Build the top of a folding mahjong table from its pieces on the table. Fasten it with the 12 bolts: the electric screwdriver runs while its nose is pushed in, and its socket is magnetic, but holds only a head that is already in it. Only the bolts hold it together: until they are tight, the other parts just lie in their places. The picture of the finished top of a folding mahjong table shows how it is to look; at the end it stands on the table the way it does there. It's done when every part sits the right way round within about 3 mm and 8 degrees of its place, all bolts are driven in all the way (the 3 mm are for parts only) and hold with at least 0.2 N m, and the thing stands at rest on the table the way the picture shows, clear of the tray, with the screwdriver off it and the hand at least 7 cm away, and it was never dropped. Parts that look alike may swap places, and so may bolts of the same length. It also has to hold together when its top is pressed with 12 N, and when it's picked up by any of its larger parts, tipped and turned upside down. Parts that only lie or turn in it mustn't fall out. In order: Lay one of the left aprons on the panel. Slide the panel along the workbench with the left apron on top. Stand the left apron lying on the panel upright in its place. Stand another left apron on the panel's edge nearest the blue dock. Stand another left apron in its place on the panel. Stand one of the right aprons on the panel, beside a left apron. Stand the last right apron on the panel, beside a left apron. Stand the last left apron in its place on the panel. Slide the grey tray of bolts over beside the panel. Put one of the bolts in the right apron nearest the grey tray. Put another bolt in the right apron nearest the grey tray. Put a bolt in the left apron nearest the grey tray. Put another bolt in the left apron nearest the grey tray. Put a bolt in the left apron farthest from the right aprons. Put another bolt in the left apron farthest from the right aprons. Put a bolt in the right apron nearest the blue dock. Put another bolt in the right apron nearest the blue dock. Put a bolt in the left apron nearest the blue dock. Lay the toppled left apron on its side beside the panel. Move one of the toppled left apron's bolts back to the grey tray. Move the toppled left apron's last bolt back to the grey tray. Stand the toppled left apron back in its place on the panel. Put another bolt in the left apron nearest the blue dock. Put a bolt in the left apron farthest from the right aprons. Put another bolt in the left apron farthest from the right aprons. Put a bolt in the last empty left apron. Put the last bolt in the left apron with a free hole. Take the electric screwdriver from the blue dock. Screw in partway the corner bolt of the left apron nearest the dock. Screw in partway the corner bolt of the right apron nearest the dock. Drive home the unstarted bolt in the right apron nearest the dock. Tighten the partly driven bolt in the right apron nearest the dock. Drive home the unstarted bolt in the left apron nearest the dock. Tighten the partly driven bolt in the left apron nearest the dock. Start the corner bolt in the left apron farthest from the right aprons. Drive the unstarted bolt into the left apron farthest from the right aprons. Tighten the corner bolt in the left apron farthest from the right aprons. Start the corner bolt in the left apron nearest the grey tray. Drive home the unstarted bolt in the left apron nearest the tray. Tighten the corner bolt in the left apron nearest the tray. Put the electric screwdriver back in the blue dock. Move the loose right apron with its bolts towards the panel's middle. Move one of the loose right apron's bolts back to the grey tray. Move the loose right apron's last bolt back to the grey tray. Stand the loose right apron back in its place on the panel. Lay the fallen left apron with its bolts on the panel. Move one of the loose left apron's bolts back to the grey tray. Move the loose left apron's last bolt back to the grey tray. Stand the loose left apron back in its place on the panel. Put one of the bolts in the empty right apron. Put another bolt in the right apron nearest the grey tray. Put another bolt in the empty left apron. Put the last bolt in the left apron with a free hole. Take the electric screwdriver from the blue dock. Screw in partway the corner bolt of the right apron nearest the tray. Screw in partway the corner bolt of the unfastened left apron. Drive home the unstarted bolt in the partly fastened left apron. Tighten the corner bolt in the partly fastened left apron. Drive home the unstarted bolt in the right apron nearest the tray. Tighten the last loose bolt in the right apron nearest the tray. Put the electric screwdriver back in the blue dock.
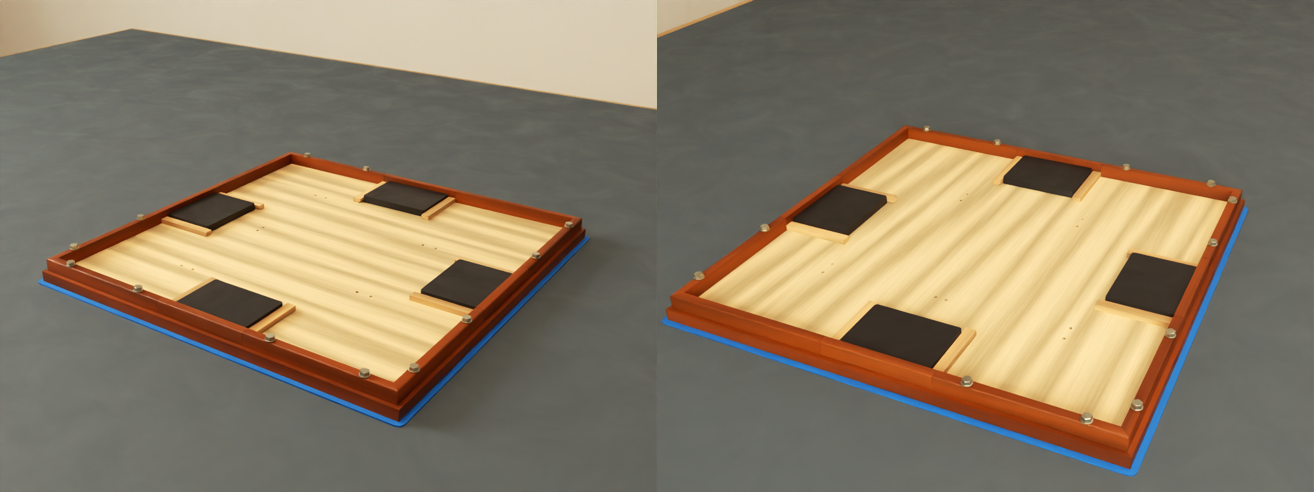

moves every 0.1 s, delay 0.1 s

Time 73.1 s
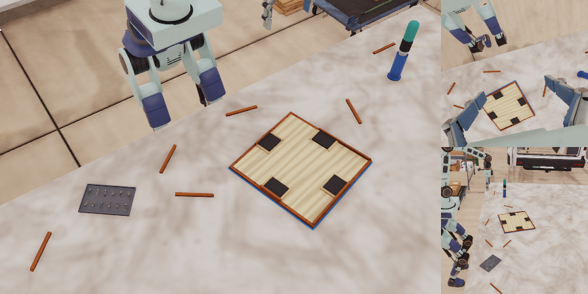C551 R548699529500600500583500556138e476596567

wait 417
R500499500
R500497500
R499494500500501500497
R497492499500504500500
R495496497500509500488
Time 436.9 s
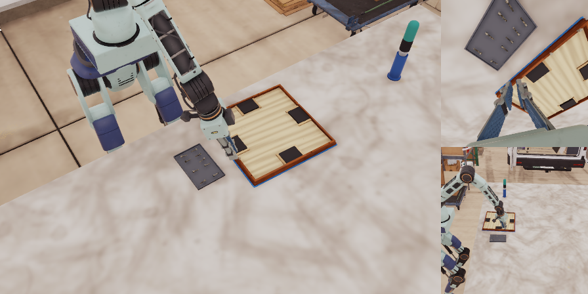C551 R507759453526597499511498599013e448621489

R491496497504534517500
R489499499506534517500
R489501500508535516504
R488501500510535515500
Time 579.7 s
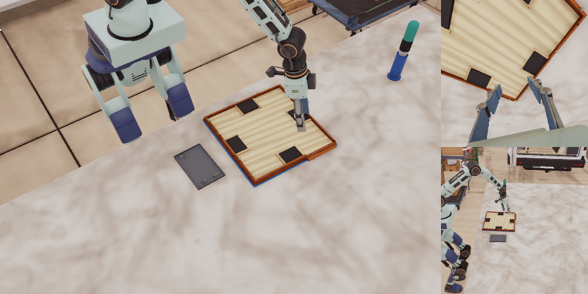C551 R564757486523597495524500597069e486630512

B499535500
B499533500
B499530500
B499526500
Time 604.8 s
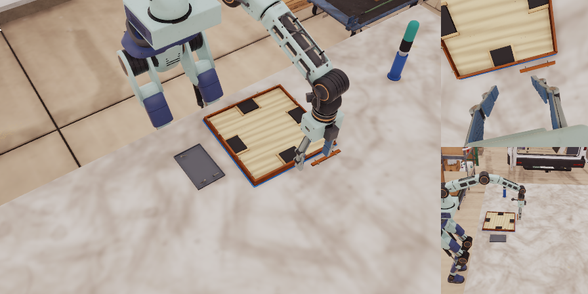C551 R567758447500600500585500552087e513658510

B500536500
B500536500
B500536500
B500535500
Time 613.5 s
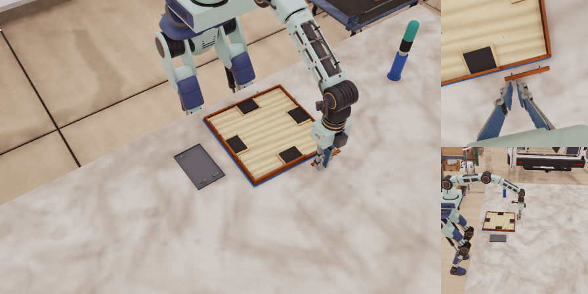C551 R575771451500600500585500552013e533667521

R499501501
R499501501
hold
hold
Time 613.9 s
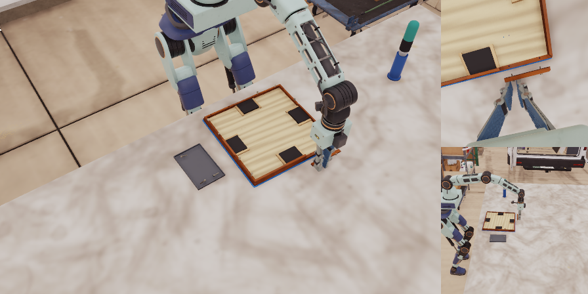C551 R575772451500600500585500552013e533666521

hold
hold
hold
R500501501500500500487
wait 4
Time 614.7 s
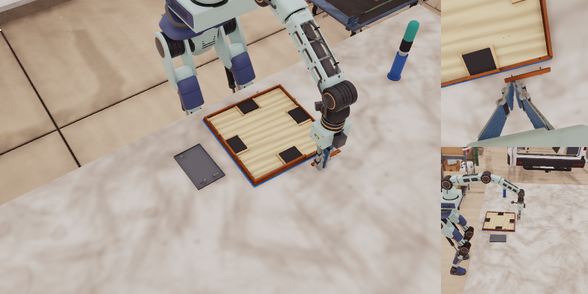C551 R575772452500600500585500552006e533666521

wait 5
R501500498
R502500497
R502500496
R503500495
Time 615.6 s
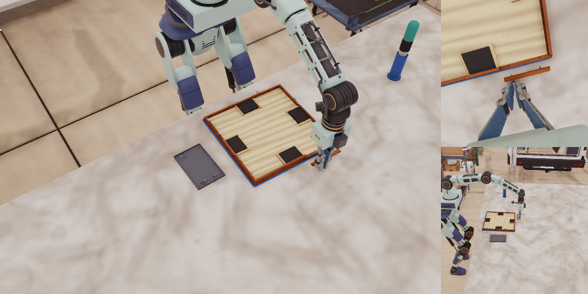C551 R575772451500600500585500552006e533667521

R503500494
R503501494
R503500494
R503500496
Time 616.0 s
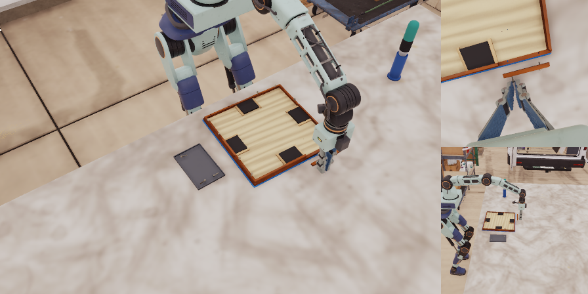C551 R577772449500600500585500552006e534674520

R502500496
R501501498
hold
R501500499
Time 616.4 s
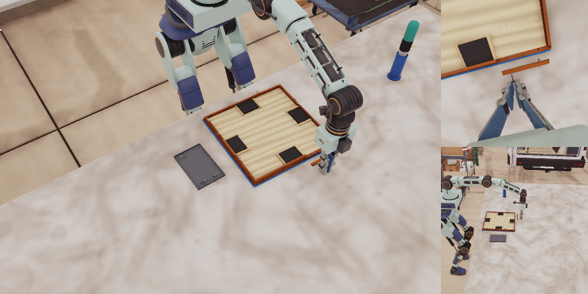C551 R578772447500600500585500552006e534676520

hold
hold
hold
R500498500
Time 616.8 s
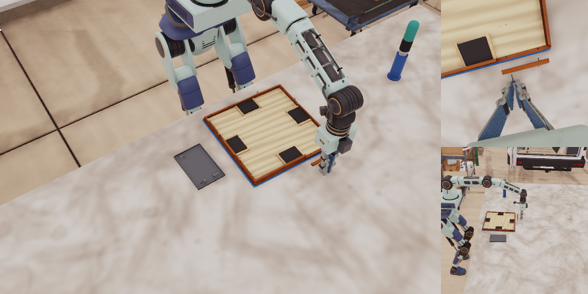C551 R578772447500600500585500552006e534676520

R500496500
R500491500
R500487501
R498485501501501500500
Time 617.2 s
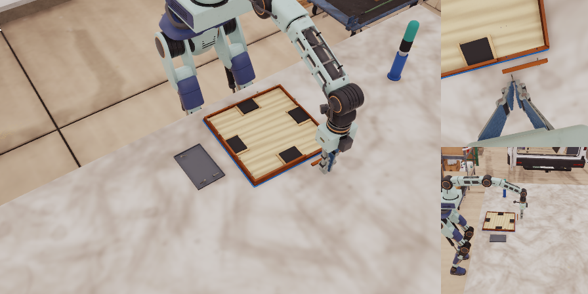C551 R578768447500600500585500552006e534673520

R496485500501502500500
R489488500500505500500
R481492501500508500500
R474495501500511500500
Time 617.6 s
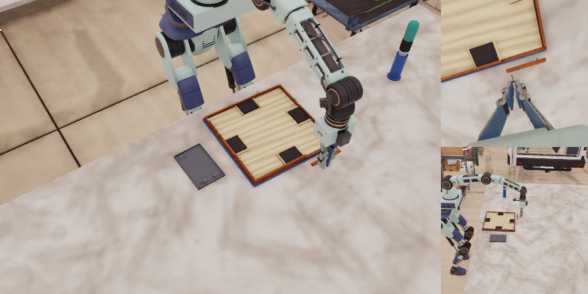C551 R575764447500600500588500547006e533668520

R469498501500513500500
R467499502501515500500
R467500501501515501500
R466500501500515501500
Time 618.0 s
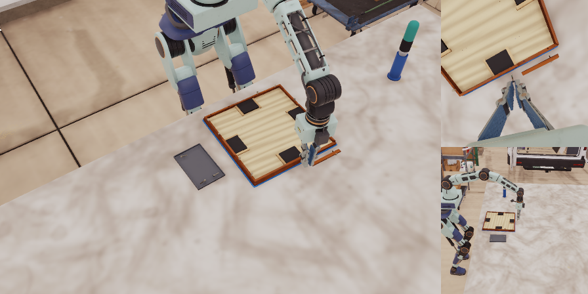C551 R561763448501600500596499528006e527657520

R467500501500514500500
R466500502500514500500
R467500502500515500500
R467500502500515500500
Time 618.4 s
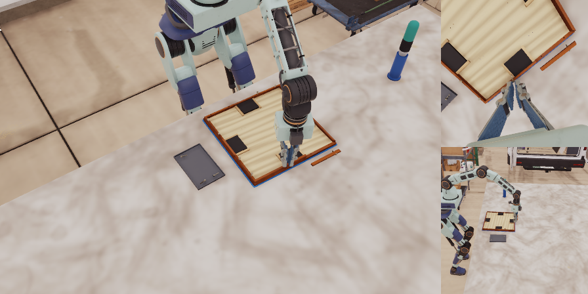C551 R546763448500600500600500507006e521650520

R466500502501515501500
R466500501501515501500
R467500501500515500500
R466500501500514500500
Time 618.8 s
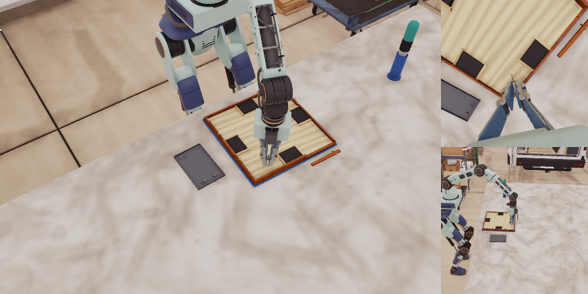C551 R532763449500600500599500484006e516645520

R467500502500514500500
R467500502500515501500
R467499501500515501500
R467499501500515500500
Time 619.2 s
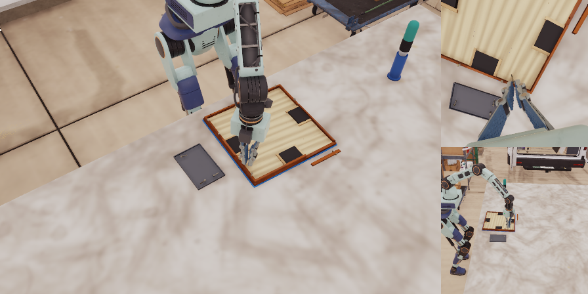C551 R517763449500600500593500463006e510642521

R467500501500514500500
R466500501500514500500
R466500501500515500500
R466500501500515500500
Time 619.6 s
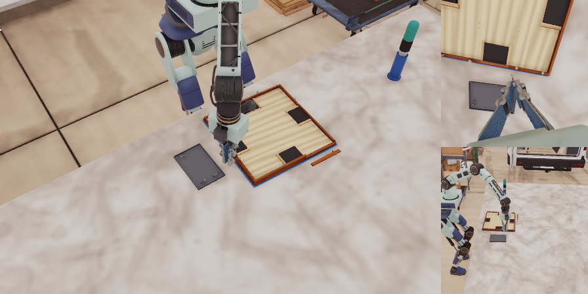C551 R503763449500600500582500443006e505640520

R467500501500514500500
R467500501500514500500
R467501502500515500500
R471503502500513500500
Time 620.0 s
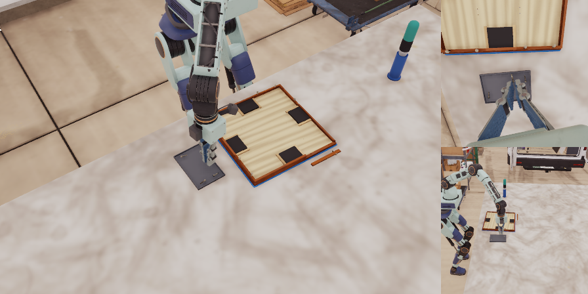C551 R486763450500600500566499424006e497639519

R476505501500511501500
R484509501500507501500
R492512501500504500500
R497513500
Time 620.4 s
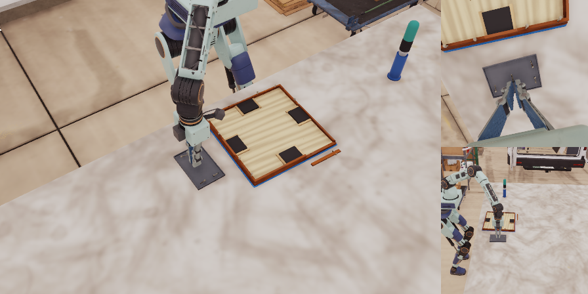C551 R479766450500600500557500418006e495641518

R499512499
R500509499
R500506500
R500504500
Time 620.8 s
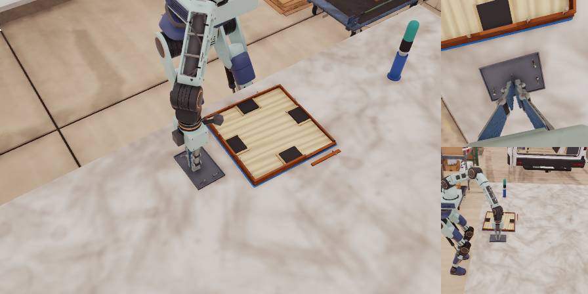C551 R479770450500600500556500417006e494644516

hold
hold
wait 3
R500500500500500500515
R500500500500500500505
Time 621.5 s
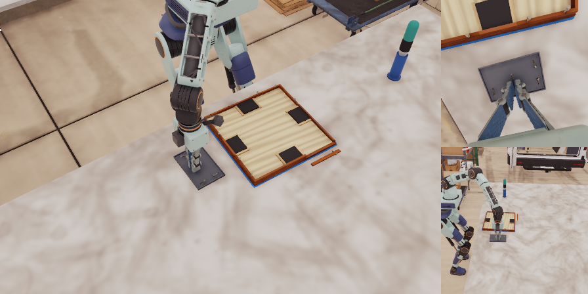C551 R479771450500600500556500417006e494645516

hold
R500500501
R500498500500500500508
R500494500
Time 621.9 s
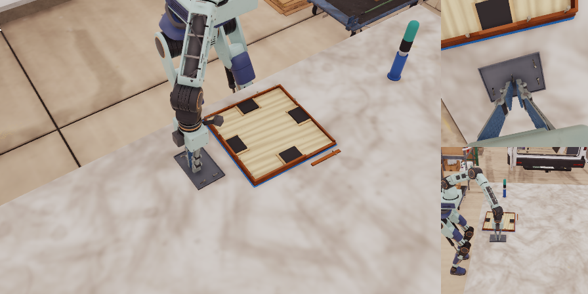C551 R479771450500600500556500417011e494644516

R500491500500500500525
R500489500
R500486500500500500534
R500486500
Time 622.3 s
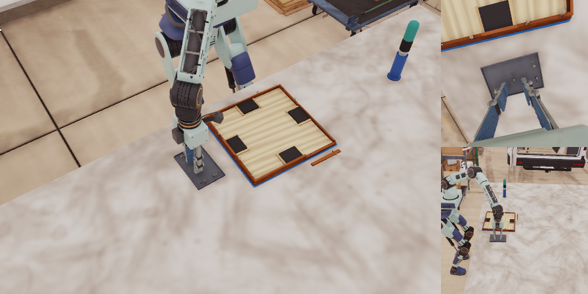C551 R479767450500600500556500417043e494641518

R500487501501500500520
R500490500
R500493499500500500500
R500497500
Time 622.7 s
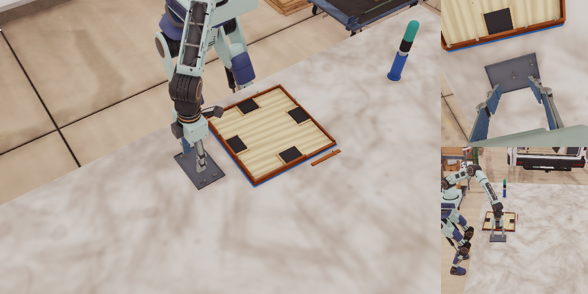C551 R479762450500600500556500417070e495639519

hold
hold
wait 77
R500498500
R500495500
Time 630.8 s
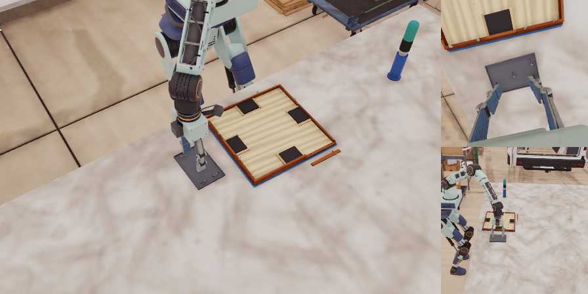C551 R479761450500600500556500417070e495639519

R503490500500499500500
R507486501500497500503
R518484501500493500503
R530486502500488500495
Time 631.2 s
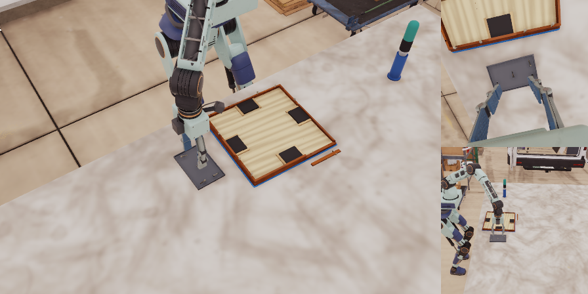C551 R480757450500600500558500418071e495636521

R542491503500484500500
R548495503500482500492
R551498504500480500500
R552499505500480500500
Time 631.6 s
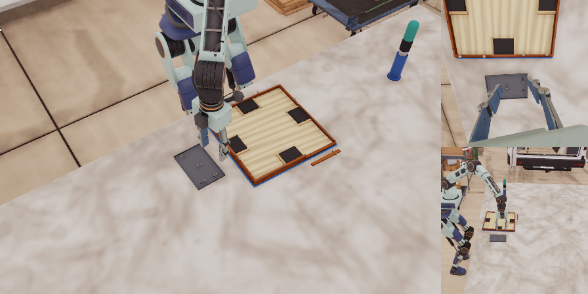C551 R497753452500600500574500433065e502633524

R551501505500480500500
R552502504500479500496
R552503504501480500500
R551503504501480500500
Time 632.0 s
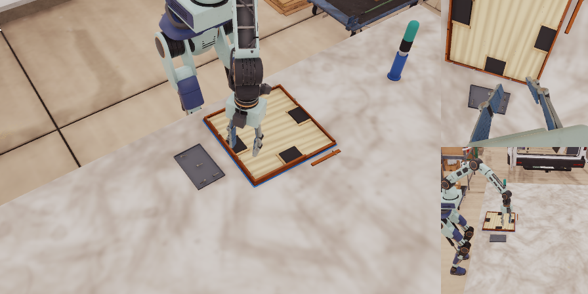C551 R519753454500600500591500459060e511633526

R551504504500480500500
R551504505499480499496
R553504505500480499500
R552506505500480500500
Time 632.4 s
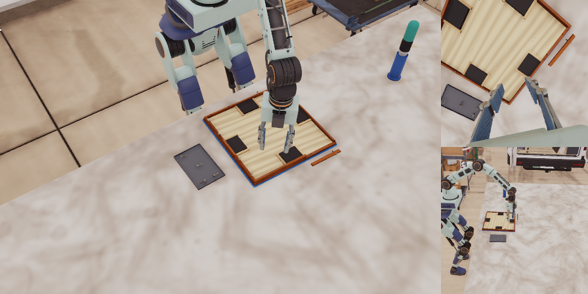C551 R544754456500600500600500492057e521638527

R551507504500480500500
R551507504500480500496
R550507504500480499500
R551508504500480499500
